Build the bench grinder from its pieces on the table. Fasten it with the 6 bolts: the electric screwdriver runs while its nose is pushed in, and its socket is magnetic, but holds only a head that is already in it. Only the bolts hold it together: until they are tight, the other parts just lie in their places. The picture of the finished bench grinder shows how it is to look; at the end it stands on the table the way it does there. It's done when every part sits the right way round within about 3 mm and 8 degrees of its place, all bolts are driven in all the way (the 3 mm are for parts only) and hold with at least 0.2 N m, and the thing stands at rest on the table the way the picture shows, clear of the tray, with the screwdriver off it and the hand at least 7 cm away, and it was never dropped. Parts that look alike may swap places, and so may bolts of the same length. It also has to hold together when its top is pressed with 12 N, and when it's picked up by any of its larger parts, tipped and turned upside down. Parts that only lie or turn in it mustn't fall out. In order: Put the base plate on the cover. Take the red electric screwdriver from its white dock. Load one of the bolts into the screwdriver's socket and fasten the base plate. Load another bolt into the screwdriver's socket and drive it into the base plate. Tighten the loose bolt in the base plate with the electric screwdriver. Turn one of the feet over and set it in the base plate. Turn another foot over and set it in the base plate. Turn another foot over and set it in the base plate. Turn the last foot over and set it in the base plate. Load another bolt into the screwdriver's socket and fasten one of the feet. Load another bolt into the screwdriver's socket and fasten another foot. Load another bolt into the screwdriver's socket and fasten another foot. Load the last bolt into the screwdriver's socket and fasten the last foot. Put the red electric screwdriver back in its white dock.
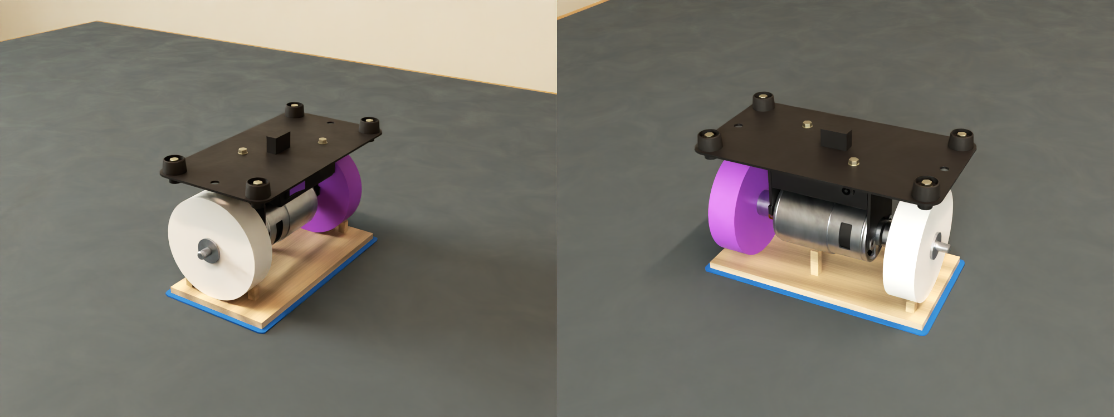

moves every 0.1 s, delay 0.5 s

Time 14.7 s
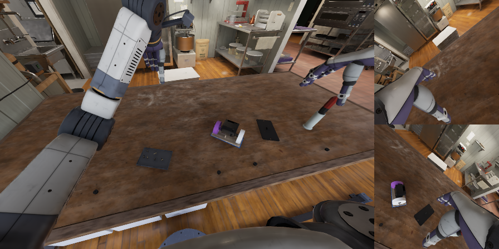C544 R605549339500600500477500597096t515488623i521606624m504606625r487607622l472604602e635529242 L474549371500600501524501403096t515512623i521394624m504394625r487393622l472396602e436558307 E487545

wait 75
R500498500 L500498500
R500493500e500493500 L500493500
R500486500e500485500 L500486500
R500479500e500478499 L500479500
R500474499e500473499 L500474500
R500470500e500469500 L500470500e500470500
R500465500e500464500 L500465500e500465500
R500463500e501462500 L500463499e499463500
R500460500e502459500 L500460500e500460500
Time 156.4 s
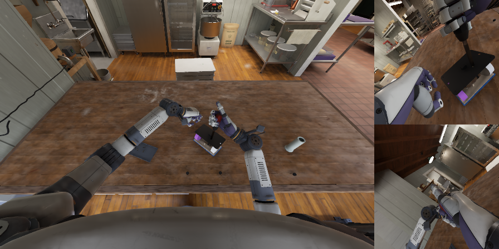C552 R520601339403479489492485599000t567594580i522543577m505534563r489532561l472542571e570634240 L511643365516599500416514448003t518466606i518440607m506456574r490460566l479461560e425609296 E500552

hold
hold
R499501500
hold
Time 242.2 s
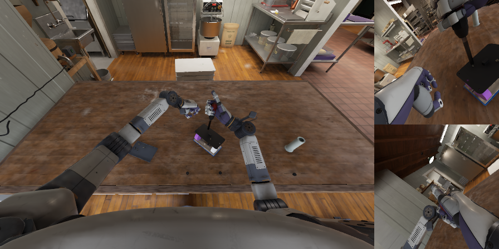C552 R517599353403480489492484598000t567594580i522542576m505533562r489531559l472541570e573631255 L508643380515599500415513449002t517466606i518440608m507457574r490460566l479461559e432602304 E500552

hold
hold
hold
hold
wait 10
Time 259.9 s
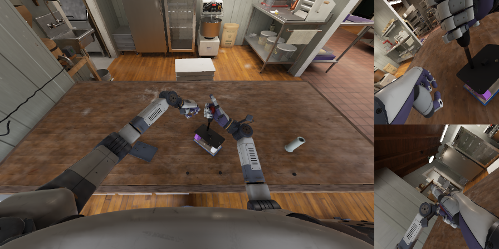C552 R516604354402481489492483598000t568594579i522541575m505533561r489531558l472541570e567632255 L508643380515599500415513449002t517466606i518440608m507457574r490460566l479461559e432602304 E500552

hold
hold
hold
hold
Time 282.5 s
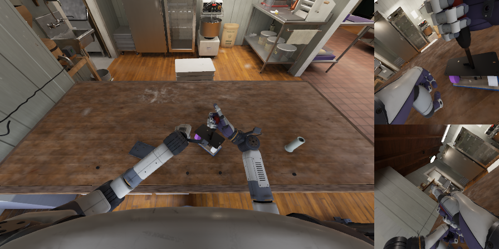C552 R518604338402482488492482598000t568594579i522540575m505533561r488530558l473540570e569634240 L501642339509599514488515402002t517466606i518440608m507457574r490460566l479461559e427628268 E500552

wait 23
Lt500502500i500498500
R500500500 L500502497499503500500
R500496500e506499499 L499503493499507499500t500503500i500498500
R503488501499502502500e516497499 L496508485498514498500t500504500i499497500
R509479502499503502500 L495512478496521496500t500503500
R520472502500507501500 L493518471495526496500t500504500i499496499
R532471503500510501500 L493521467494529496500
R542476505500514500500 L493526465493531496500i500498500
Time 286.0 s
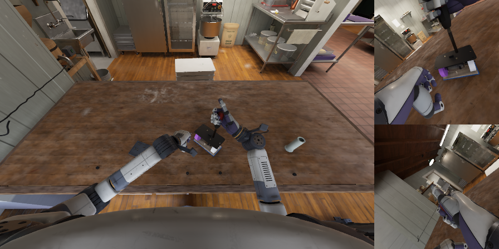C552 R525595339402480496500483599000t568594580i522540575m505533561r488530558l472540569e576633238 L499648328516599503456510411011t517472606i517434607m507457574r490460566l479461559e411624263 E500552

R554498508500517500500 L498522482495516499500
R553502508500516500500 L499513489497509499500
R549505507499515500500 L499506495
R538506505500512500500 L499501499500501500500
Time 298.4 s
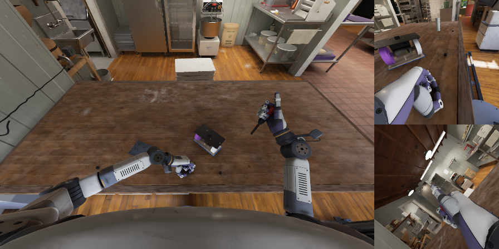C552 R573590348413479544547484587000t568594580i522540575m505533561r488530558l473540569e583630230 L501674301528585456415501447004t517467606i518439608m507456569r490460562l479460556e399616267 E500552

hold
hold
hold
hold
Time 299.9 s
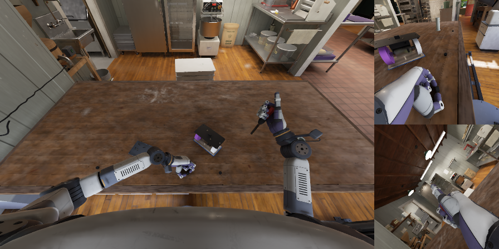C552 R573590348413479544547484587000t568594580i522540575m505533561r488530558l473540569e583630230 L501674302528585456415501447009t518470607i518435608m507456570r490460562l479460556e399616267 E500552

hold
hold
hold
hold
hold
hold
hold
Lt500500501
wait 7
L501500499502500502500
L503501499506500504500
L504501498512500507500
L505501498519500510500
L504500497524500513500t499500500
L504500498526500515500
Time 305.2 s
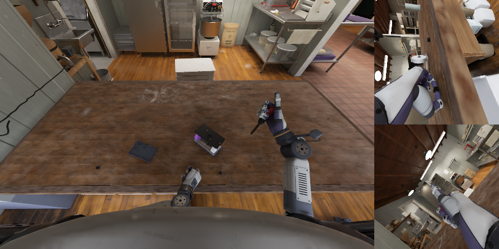C552 R573590348413479544547484587000t568594580i522540575m505533561r488530558l473540569e583630230 L501673304465566566413504450003t518466605i518440607m507456567r490460559l479461554e416631243 E500552

Li501505498r499499499l500499499
Lr500499499
Lt500496499
Lr500499499l500499500
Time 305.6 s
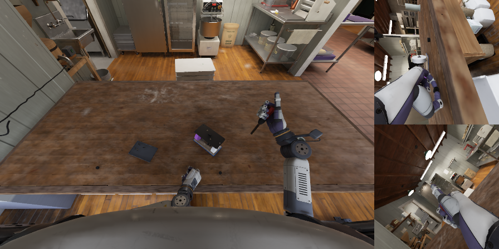C552 R573590348413479544547484587000t568594580i522540575m505533561r488530558l473540569e583630230 L501673304465566566413504450003t518466605i518440607m507456564r491459557l479460552e416631243 E500552

hold
hold
hold
hold
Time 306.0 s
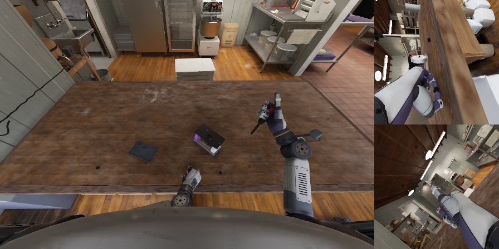C552 R573590348413479544547484587000t568594580i522540575m505533561r488530558l473540569e583630230 L501673304465566566413504450004t518466606i519440607m507455563r490458556l478459551e416631243 E500552

hold
hold
hold
hold
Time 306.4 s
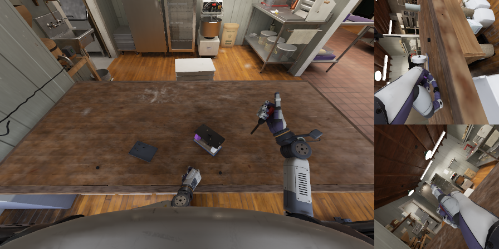C552 R573590348413479544547484587000t568594580i522540575m505533561r488530558l473540569e583630230 L501673304465566566413504450003t517466606i519440607m507455563r490457556l478458551e416631243 E500552

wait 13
L499497500t501497499i500504498r500500501l500501500
L500492501499500499500t501498499i500503498m500500501l501501501e498499505
L501484506496498497500m500501502r500501502l501501502
L504477513491495495500i500502499m500501503r500501502
L505473521485491491500m500501503r500501502l500501502
L506471526481489487500r500500502
L506472531479488484500m500500502l500501502
L506473533479487483500t499498500
L506476533479487482500r500500501
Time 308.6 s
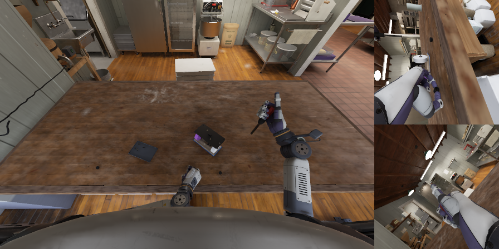C552 R573590348413479544547484587000t568594580i522540575m505533561r488530558l473540569e583630230 L501669306465569563414504449003t518467606i518441607m507456564r490458557l479459552e417630245 E500552

L506477533480487481500m500500501e518498526
L506479532481487480500e512496526
L505481532482487479500m500500501e505492530
L504483531483487478500
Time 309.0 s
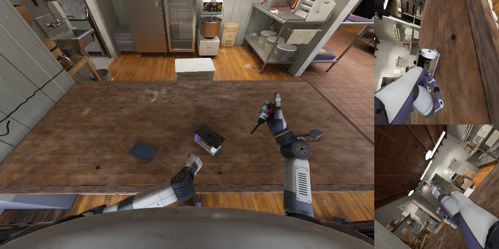C552 R573590348413479544547484587000t568594580i522540575m505533561r488530558l473540569e583630230 L503659315471587539424504436003t518467606i518440607m507456567r490458560l478460554e423631253 E500552

L504484531484487477500r500501501e500492522
L504485530485487476500e497492519
L503486531486487476500
L503488530487487475500t501499499l501500501e496494511
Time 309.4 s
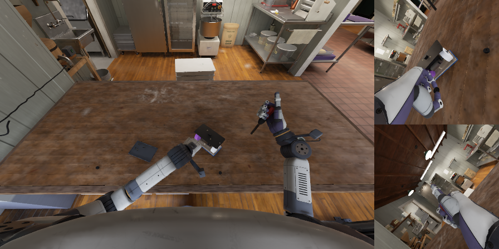C552 R573590348413479544547484587000t568594580i522540575m505533561r488530558l473540569e583630230 L506652325488598514435503424003t517467607i518440607m507456568r490458560l478460555e428630260 E500552

L505490528488487475500e497496507
L504495528490487475500e497497503
L505501527491487475500t500498499e497499500
L504508523493488479500
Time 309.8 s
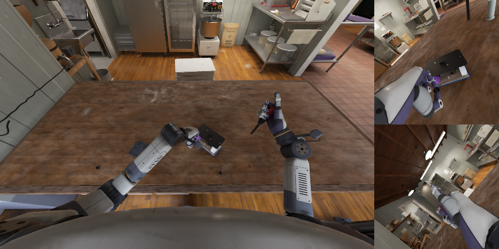C552 R573590348413479544547484587000t568594580i522540575m505533561r488530558l473540569e583630230 L509645337521597491452502412003t517467607i518440607m507456568r490459561l478460555e428627270 E500552

L503513517495491484500
L502515509497495490500
L501512504499498495500
L500507501
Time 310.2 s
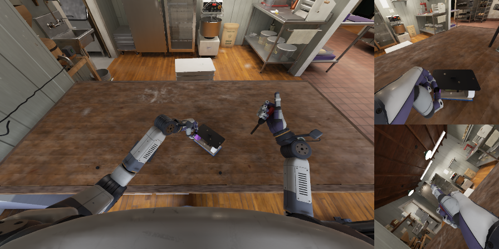C552 R573590348413479544547484587000t568594580i522540575m505533561r488530558l473540569e583630230 L512642347550585483466501406003t518467606i518441607m507456568r490459562l479460556e428626272 E500552

hold
hold
hold
hold
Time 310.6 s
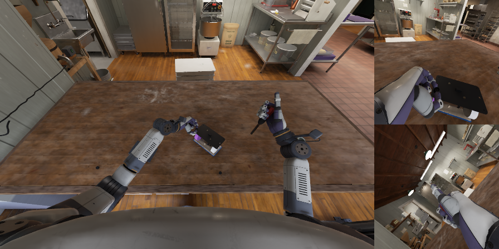C552 R573590348413479544547484587000t568594580i522540575m505533561r488530558l473540569e583630230 L514645354570570484477500403003t517467606i518441607m507456568r490459562l479460556e429627271 E500552

hold
L499500500
hold
hold
hold
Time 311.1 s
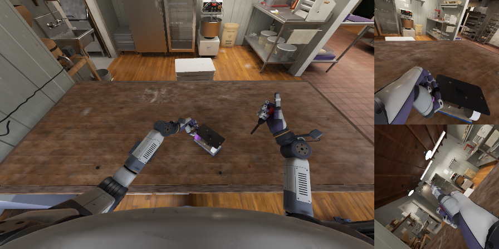C552 R573590348413479544547484587000t568594580i522540575m505533561r488530558l473540569e583630230 L514647355571569484478500403003t517467606i518441607m507456568r490459562l479460556e429627270 E500552

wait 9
L500501500
L500503500
L500505500
L500506500
L500506500
L500506500
L500505500
L500504500
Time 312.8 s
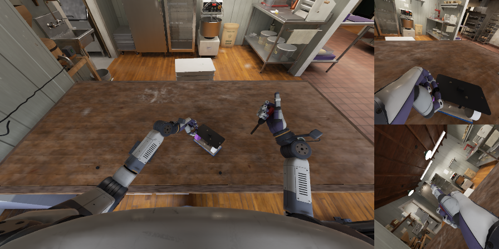C552 R573590348413479544547484587000t568594580i522540575m505533561r488530558l473540569e583630230 L514648355571569484478500403003t517467606i518441607m507456568r490459562l479460556e429627270 E500552

L500503499
L500500500
hold
hold
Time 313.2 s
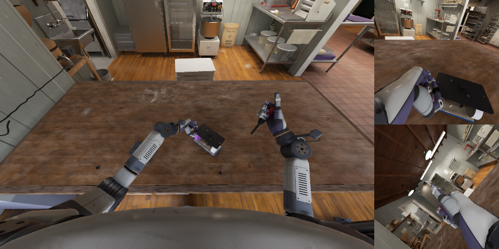C552 R573590348413479544547484587000t568594580i522540575m505533561r488530558l473540569e583630230 L514650355571569484478500403003t518467606i518441607m507456568r490459562l479460556e429627270 E500552

hold
hold
hold
hold
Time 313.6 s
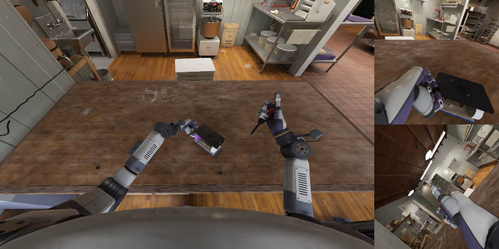C552 R573590348413479544547484587000t568594580i522540575m505533561r488530558l473540569e583630230 L514650355571569484478500403003t518467606i518441607m507456568r490459562l479460556e429627270 E500552

L500500499t500499500i500501500
Lt500501500i500499500
Lt500504501i500497500
Lt500505501i499495500
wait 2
Lt500501499i500499500
Lt500500499
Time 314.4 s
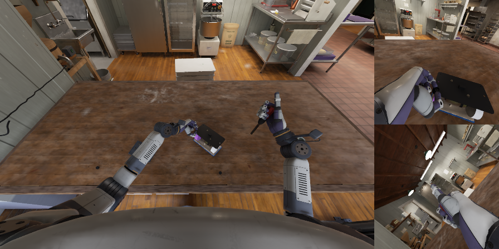C552 R573590348413479544547484587000t568594580i522540575m505533561r488530558l473540569e583630230 L514650355571569484478500403004t518467606i518440607m507456568r490459562l479460556e429627270 E500552

hold
hold
hold
hold
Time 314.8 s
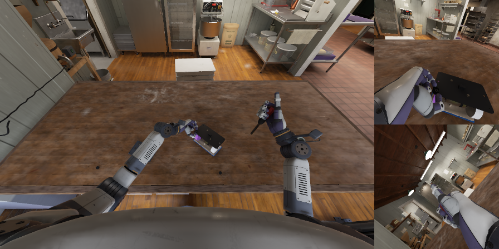C552 R573590348413479544547484587000t568594580i522540575m505533561r488530558l473540569e583630230 L514650355571569484478500403010t518471606i518436607m507456569r490459562l479460556e429627270 E500552

hold
L499499500
L499497500e496498502
L498494500
L495489501i500499500m500500503r500500502l500500502
L491486502m500500504e489496504
L486483503m500500504r500501503
L484485502m500500503r500500502l500500502
L485488503r500500502
L490493502
L495496502r500500501l500501501
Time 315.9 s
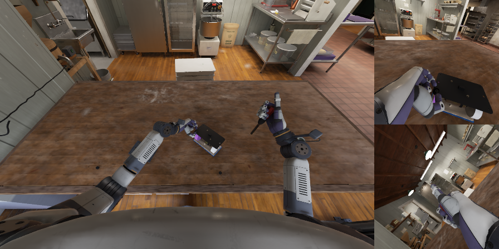C552 R573590348413479544547484587000t568594580i522540575m505533561r488530558l473540569e583630230 L513648355571569484478500402011t518471606i518435607m507456570r490459563l479460557e426626271 E500552

hold
hold
hold
hold
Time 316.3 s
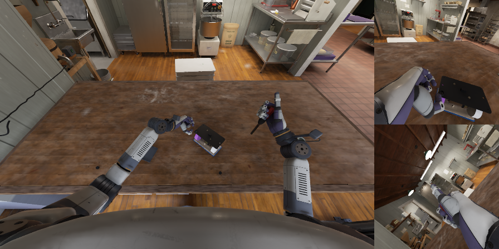C552 R573590348413479544547484587000t568594580i522540575m505533561r488530558l473540569e583630230 L507643356571569484478500402011t518471606i518434607m507456574r490460565l479460559e422625272 E500552

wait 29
L498500499
L491499497500500501500
L481498494501500502500
L468497490501500503500
L457496487501500505500
L450495485501500506500
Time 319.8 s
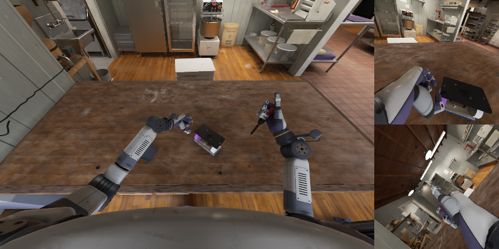C552 R573590348413479544547484587000t568594580i522540575m505533561r488530558l473540569e583630230 L506642356571569484478500403011t518471606i518434607m507456574r490460566l479461560e422624272 E500552

L446496483502500506500
L444497483502500506500
L444499484502500506500t500501500
L446500484501500506500
